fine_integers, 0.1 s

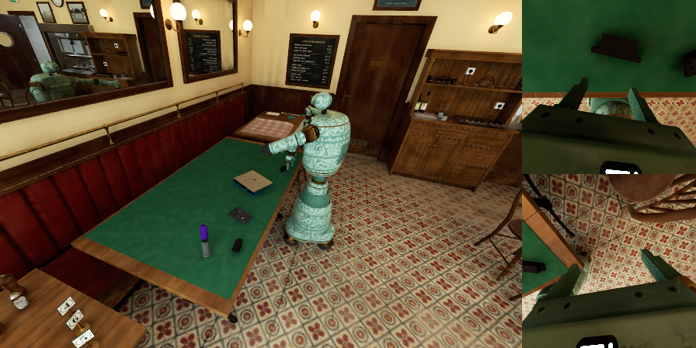R 437 -569 190, 0 0 -100, 0 -100 0, 110. L 249 95 61, 0 0 -100, 4 -100 0, 72. Base. Camera -513 1632 996, 49 -70 -52, -80 -59 4
43659,-56891,19011,-31377,-1,22,11000,24866,9471,6120,31379,629,-20,7233,0,0,0

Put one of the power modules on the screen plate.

43665,-56894,19007,-31374,7,22,11000,25603,9491,6081,31344,643,-819,7234,0,-4,0
